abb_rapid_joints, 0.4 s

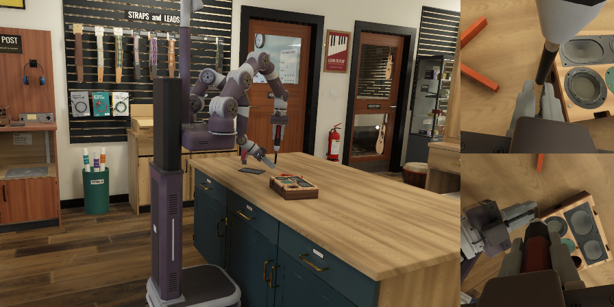R joints -22 38 4 93 1 47 -40, 467 -21 265, -4 0 -100, 87 -49 -4, 31. L joints -28 29 68 84 1 -53 0, 448 -13 109, 70 -36 -62, -46 -89 0, 11. Torso joints 772. Base. Camera -626 -1690 554, 43 88 -19, 90 -43 3
T_ROB_R: MoveAbsJ [-22.0,37.7,4.4,92.7,1.4,47.0,-39.7], vmax, fine, tool0;
T_ROB_R: g_MoveTo 31.5;
T_ROB_L: MoveAbsJ [-27.7,29.0,68.4,83.5,0.8,-52.6,-0.4], vmax, fine, tool0;
T_ROB_L: g_MoveTo 10.7;
Set_torso [772.3];
Set_base [0.0,0.0,0.0];

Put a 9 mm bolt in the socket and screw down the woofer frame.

T_ROB_R: MoveAbsJ [-19.5,34.4,5.5,96.7,1.2,44.9,-39.8], vmax, fine, tool0;
T_ROB_R: g_MoveTo 0.0;
T_ROB_L: MoveAbsJ [-26.2,26.8,68.2,86.1,0.7,-50.8,2.1], vmax, fine, tool0;
T_ROB_L: g_MoveTo 12.1;
Set_base [-0.1,0.1,0.0];
